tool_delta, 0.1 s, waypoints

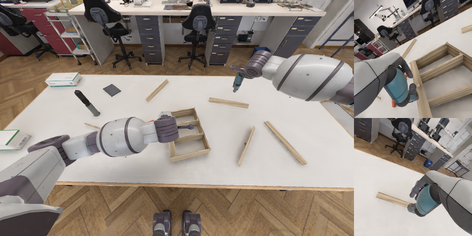R 378 499 605, 0 100 1, 39 -1 92, 21, tips 21 37 153, 30 78 154, 6 79 155. L -51 584 354, -1 100 8, 28 7 -96, 10, tips 24 -37 133, 26 -79 136, 9 -54 92. Base. Camera 714, 0 81 59, 100 0 0

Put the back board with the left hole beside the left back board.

R500500500500500500499t500500500 L500498480500500500501t500501500i500500500m500500500
